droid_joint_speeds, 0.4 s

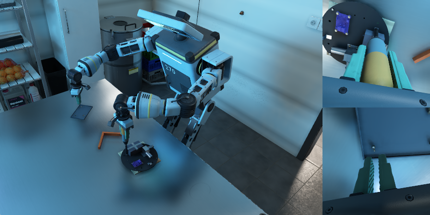R joints 89 42 -77 54 78 -78 53, 599 -417 48, 0 1 -100, 65 76 1, 10. L joints 103 23 -83 68 83 -92 -134, 596 158 171, -4 1 -100, 1 -100 -1, 34. Torso joints 447. Base. Camera 1127 1029 1113, -53 -60 -60, -77 64 5

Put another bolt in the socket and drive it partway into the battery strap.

[0.00, 0.00, 0.00, 0.00, 0.00, 0.00, 0.00, 0.91, 0.00, 0.00, 0.00, 0.00, 0.00, 0.00, 0.00, 1.00, 0.000, 0.000, 0.000, 0.000]
